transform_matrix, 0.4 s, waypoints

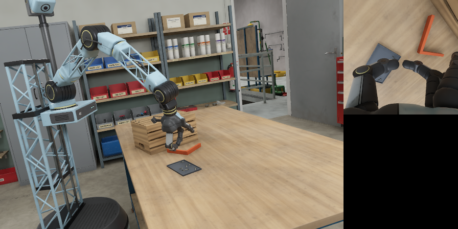R 743 -367 841, 3 26 -96, 40 88 25, 7, tips 0 -16 157, 30 125 157, 0 14 160, -30 124 157. Base. Camera 860 -1593 1250, -10 97 -20, 99 7 -13
matrix: -0.915 0.401 0.028 0.743 0.394 0.880 0.264 -0.367 0.081 0.253 -0.964 0.841; gripper: 0.007; thumb: 0.000 -0.016 0.157; index: 0.030 0.125 0.157; middle: 0.000 0.014 0.160; ring: -0.030 0.124 0.157
base: 0.000 0.000 0.000

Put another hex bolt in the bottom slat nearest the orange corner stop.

matrix: -0.997 -0.080 -0.014 0.761 -0.082 0.986 0.146 -0.378 0.002 0.147 -0.989 0.787; index: 0.030 0.125 0.156; middle: 0.000 0.015 0.160
